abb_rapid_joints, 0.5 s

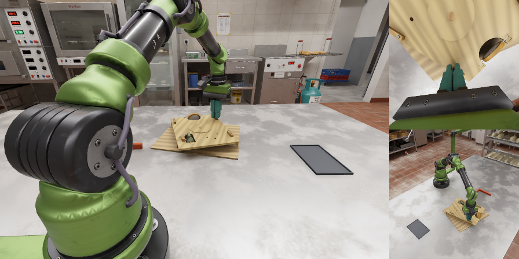R joints 20 52 -7 64 -16 76 -15, 503 -227 59, 0 -1 -100, 55 84 -1, 6. Camera -174 -122 314, 90 -2 -43, -3 -100 -1
MoveAbsJ [20.3,51.9,-7.0,63.9,-15.7,76.2,-15.2], vmax, fine, tool0;
g_MoveTo 6.3;

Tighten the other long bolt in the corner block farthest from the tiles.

MoveAbsJ [15.1,53.6,-16.9,62.4,-7.2,77.7,25.0], vmax, fine, tool0;
g_MoveTo 6.9;
